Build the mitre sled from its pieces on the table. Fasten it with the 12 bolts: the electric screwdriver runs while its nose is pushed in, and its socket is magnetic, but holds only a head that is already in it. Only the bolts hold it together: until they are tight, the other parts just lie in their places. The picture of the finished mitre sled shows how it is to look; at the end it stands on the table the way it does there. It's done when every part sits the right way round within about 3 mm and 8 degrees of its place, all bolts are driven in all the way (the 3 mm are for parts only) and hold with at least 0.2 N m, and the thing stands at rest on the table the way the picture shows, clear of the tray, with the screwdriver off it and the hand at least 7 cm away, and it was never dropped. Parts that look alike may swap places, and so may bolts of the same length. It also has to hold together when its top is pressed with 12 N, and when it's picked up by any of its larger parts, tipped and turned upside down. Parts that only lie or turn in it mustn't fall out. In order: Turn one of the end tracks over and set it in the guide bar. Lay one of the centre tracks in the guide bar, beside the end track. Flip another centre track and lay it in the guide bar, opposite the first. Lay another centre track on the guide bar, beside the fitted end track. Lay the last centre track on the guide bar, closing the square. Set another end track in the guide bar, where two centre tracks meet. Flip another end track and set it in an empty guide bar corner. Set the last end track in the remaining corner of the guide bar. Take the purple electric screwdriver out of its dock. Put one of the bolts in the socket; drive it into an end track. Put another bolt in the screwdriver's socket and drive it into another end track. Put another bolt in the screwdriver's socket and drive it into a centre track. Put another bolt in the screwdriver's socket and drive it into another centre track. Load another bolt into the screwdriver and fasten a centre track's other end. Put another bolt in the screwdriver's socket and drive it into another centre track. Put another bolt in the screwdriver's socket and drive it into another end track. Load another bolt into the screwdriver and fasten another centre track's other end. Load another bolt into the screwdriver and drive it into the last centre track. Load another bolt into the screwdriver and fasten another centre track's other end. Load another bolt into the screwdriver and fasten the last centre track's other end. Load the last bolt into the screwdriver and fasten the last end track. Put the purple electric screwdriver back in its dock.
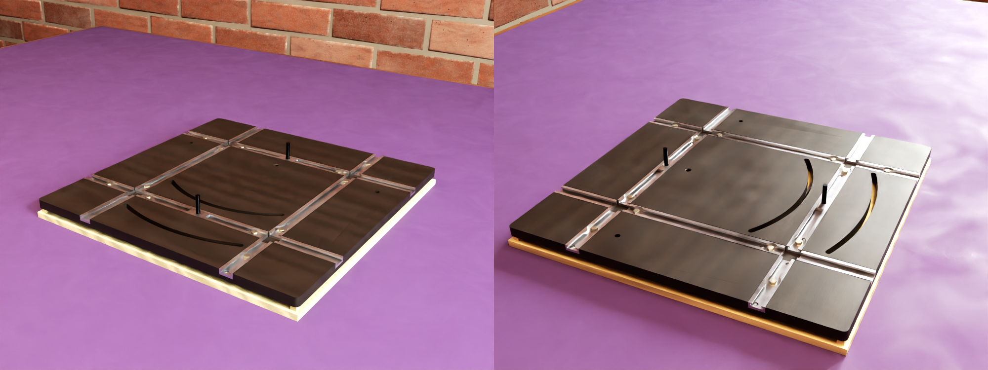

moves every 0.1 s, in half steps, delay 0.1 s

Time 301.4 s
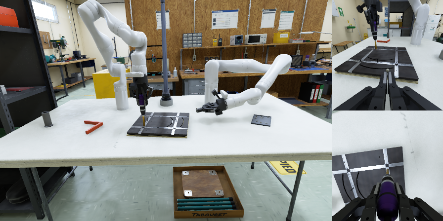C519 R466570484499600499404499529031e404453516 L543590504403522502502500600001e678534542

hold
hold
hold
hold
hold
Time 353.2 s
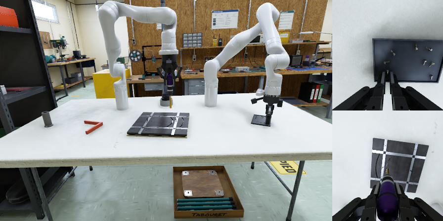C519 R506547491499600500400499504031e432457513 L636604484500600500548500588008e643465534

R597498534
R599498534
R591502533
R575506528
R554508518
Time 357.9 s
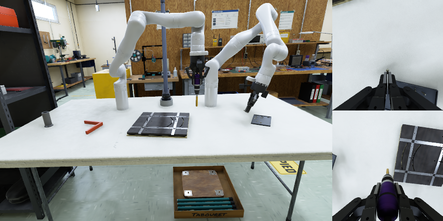C519 R541550504499600499400499503031e464469517 L606588491461592501532513594001e650464549

L394498527513484555500
L394498527514486553500
L396498525514488553500
L394496525514488553500
L396498525516488553500
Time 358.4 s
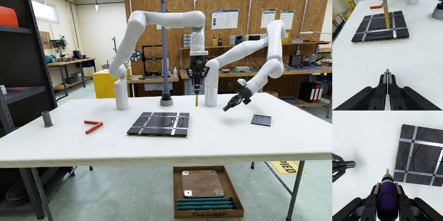C519 R541550504499600499400499503031e463469517 L578587497423564503513512598001e669489551

L396500527518490553500
L402506524516492547500
L411516519511496533500
L427520510508498519500e499596466
L446514506505500510500
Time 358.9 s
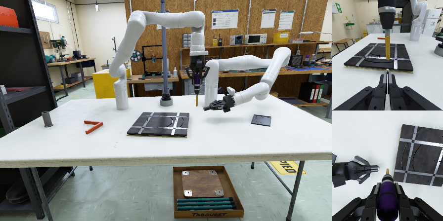C519 R541550504499600499400499503031e463469517 L554588503404528502502502600001e679527547

L466506503
L484502501
hold
hold
hold
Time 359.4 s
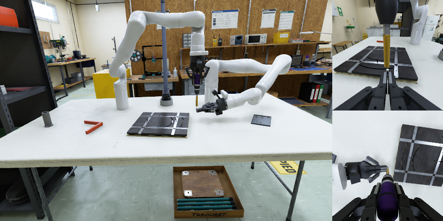C519 R541550504499600499400499503031e464469517 L544590504402522503502499600001e678535542

hold
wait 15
R498502500500510500500
R496506502500524500500
R496508502500530500500e496500496
R498508500500528500500
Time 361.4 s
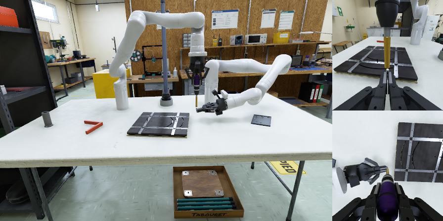C519 R541551504499600499401499515031e463469517 L544590504403522503502499600001e678535542

R498506500500520500500
R500504500502510500500
R500500500500504498500
R500502498
R500502500500500500500
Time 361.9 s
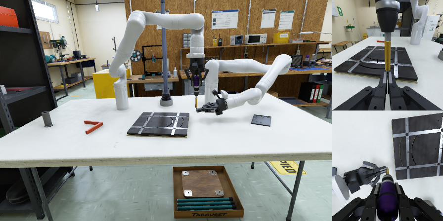C519 R541553504500600500404500527031e463469516 L544590504403522503502499600001e678535542

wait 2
R500500500
R500502500
R500506500
R498506500
hold
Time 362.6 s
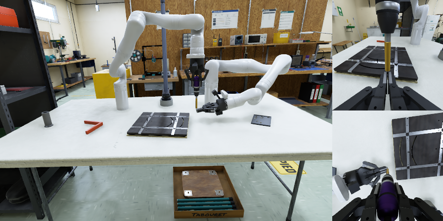C519 R541553504500600500404500527031e463469516 L544591504403522502502499600001e678535542

R498500500
R500496500
R502496500500510500500
R500498500500526500500
R500500500500526500500
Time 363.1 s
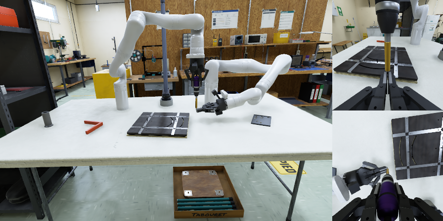C519 R541553504499600500404499528031e463469516 L544590504403522503502499600001e678534542

R500504500
R500504500
hold
R500500500
R500494500
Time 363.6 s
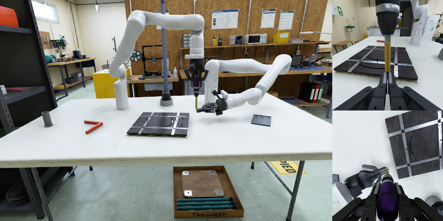C519 R541554504500600500409500540031e463468517 L544591504403522503502499600001e678535542

R502494500500512500500
R502496500498526500500
R500498500498526500500
R498502500
R498504500
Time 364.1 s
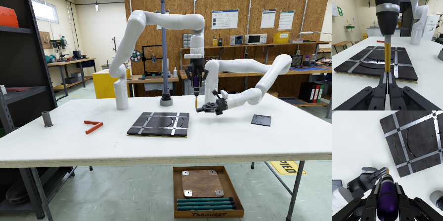C519 R541553504499600500415500552031e463468518 L544590504403522503502499600001e678535542

hold
R500500500
R500496500
R500494500500510500500
R500494500500526500500
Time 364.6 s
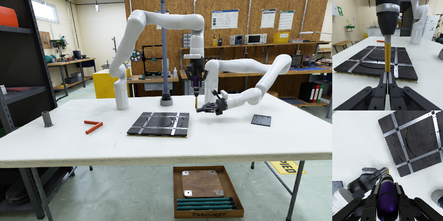C519 R541554504499600500415500553031e463468518 L544590504403522503502499600001e678535542

R500498498500526500500
R500504500
R500506500498504500500
hold
R500500500500500502500
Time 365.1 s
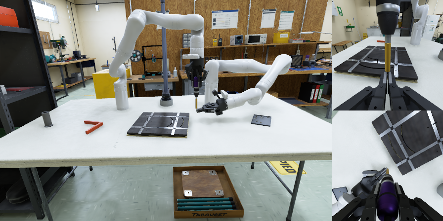C519 R541554504500600500424500565031e463467519 L544591504403522503502499600001e678535542

R500498500
R500498500
hold
hold
hold
hold
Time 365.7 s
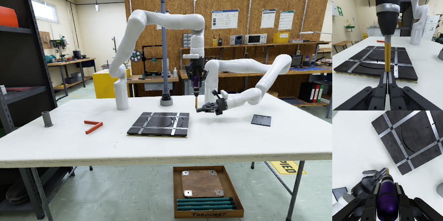C519 R541554504499600500424499565031e464467519 L544590504403522503502499600001e678535542

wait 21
L500500500498498500514
L500500500498498500505
L500500500500500500500
hold
hold
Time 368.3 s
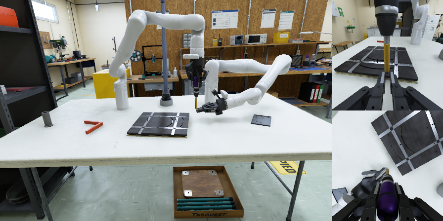C519 R541554504499600500424499565031e464467519 L544590504403522502502500600010e678535542

hold
R500496500 L504500500
R500486500 L512498499
R498480500 L522496498
R488480503 L528490496
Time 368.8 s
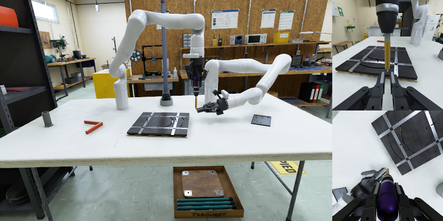C519 R541553504499600500424499565031e464467519 L545590504403522502502500600011e678534543

R470490506 L536486493504500500500
R447496508 L553488490517496493500
R429502512 L567494489533490485500e493406511
R417504515 L563498491548484478500
R415506517 L552500492558480475500
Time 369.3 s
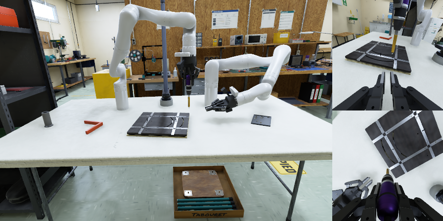C519 R528551506499600499424500565031e454460521 L559588502404529501496483598011e679521548

R415506515 L544502492560478473500
R415508513 L542504493558474473500e437372467
R417506515502500500500 L540502493556472473500
R421506514 L540502493554470474500
R423506514e438474523 L540502493552468474500
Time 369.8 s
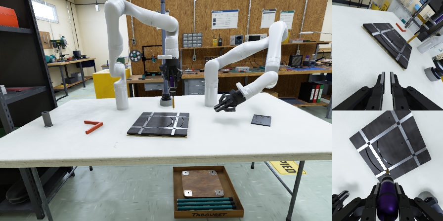C519 R508553510500600500424500565031e434449526 L569588500413549501469442575011e665488541

R425506514 L540502493548466474500
R425506512 L538502493544466476500
R427506512 L536502495542466477500
R429508512 L536502495540464477500
R431510512 L538500495538462475500
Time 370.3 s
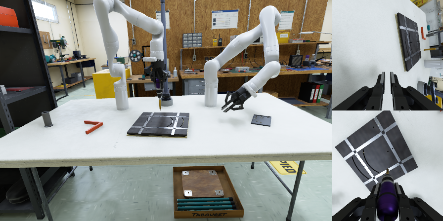C519 R486556514500600500424500565031e419442534 L581589498427568501435429525011e648468537

R435514513 L538502495536460475500
R451520510 L536500495534460477500
R466526507 L534502495532460477500
R476526504 L536502493530458477500e430466484
R484524501 L536502495530454475500e414466473
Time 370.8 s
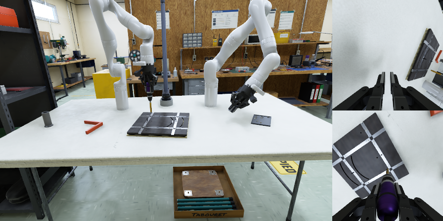C519 R472561516499600500424499565031e411439541 L590589496442581501421444476011e631456534

R494520498 L540500493530450475500e401468468
R498514500 L538500493528448474500e397474466
R502508500 L540502493526446474500e399482466
R502504500 L540502495524446474500e401490466
R500504500 L542502495522446474500e403498466
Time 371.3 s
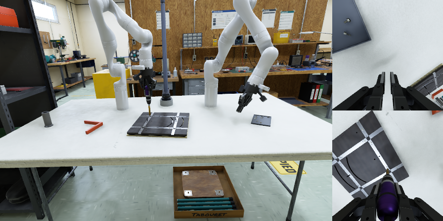C519 R471566516499600500424499565031e411440539 L601589495461592500436473428011e606449526

R500502500 L540504493520444474500e405504464
L540508493516444475500e411510463
L538510495514444475500
L536512495512446475500e425520468
L536516495508446475500e420530458
